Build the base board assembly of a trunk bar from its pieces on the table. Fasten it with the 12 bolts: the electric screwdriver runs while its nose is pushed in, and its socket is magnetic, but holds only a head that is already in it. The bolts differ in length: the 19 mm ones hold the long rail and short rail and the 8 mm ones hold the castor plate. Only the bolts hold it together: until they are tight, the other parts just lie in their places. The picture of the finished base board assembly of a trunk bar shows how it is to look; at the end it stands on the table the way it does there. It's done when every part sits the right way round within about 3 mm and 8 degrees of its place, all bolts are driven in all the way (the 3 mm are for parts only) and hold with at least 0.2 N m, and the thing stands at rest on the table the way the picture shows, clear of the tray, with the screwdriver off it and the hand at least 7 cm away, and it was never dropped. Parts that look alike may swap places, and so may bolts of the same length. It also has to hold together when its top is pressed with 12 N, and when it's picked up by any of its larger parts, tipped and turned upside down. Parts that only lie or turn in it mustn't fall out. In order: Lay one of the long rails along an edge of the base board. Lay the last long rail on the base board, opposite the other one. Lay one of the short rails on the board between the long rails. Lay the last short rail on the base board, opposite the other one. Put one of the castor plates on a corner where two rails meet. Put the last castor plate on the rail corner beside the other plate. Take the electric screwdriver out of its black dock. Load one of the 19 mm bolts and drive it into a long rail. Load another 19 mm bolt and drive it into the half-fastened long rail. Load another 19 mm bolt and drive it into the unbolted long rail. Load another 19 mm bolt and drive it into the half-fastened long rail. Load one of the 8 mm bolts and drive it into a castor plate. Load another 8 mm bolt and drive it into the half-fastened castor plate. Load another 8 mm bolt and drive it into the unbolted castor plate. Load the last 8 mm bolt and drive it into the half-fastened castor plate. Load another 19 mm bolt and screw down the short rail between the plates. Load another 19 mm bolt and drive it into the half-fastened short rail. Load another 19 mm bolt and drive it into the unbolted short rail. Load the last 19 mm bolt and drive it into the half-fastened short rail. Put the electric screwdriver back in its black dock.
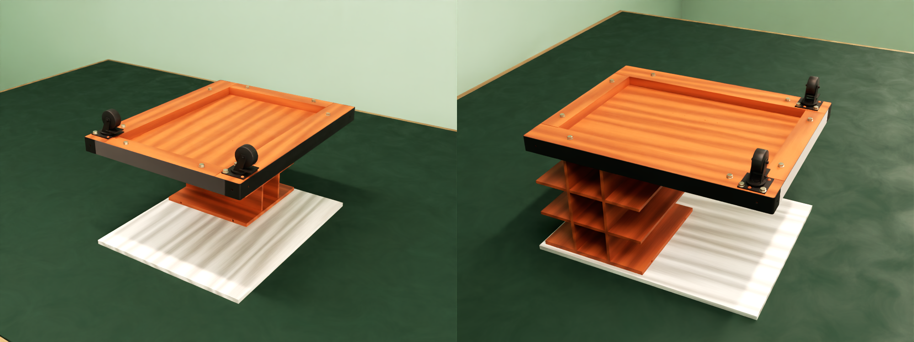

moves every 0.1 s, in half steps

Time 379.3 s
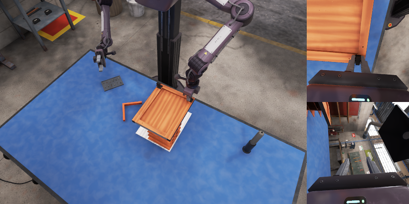C556 R402732474516471406496404529053e402693595 L537755428500600500551500586016e585641463

L499502504
L499502502
L499502502
L499502502
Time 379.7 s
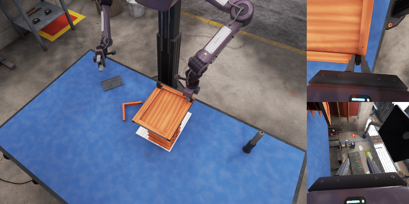C556 R402732474516471406496404529053e402693595 L537755428500600500551500586016e585641463

L499502504
hold
hold
hold
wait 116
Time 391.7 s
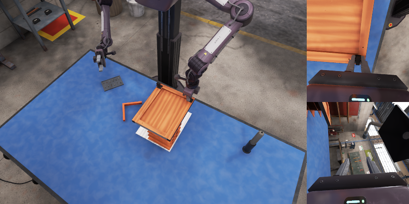C556 R402732474516471406496404529053e402693595 L536755428500600500551500586016e585641463

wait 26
L501502502500500500515
L501502502500500500511
hold
hold
L499500502
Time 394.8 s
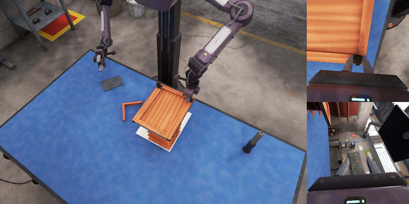C556 R402732474516471406496404529053e402693595 L537756428500600500551500586027e585641463

hold
L499496504
L499486504
L501472502
L504454499501498502500
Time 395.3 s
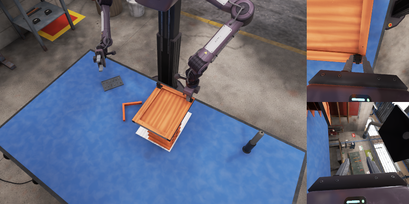C556 R402732474516471406496404529053e402693595 L537753428500600500551500586027e586640463

L512440495505494506500
L527434487508484515500
L542432477512476522524
L557436469515470527500
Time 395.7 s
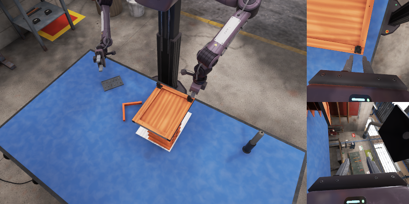C556 R402732474516471406496404529053e402693595 L542739425489599505541500591027e593634470

L561442464515466534534
L569456458514466538500
L572474455509468538500
L569496458506472537500
